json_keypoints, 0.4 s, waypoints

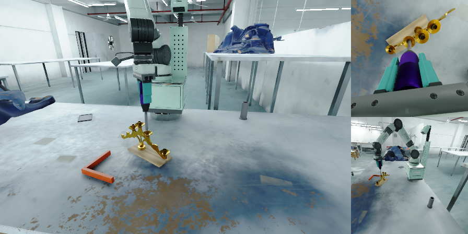R 451 27 239, 0 -1 -100, -78 -63 1, 36. Camera 1032 231 401, -92 -14 -36, -15 99 0
{"arm": {"points": [450.5, 28.2, 359.4, 472.3, 44.2, 239.2, 428.9, 9.3, 239.6]}}

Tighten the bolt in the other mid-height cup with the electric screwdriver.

{"arm": {"points": [449.8, 27.1, 362.6, 468.0, 41.7, 242.7, 432.3, 12.9, 242.5]}}
